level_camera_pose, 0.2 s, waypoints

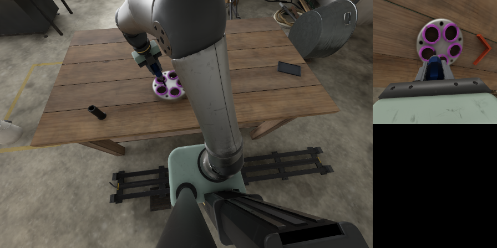R -149 457 496, 19 98 10, 87 -22 45, 33. Base. Camera 631, 0 91 40, 100 0 0
R463614374519598510587478545033 B500500500

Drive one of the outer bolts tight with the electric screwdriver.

R459616372531594515583465544023
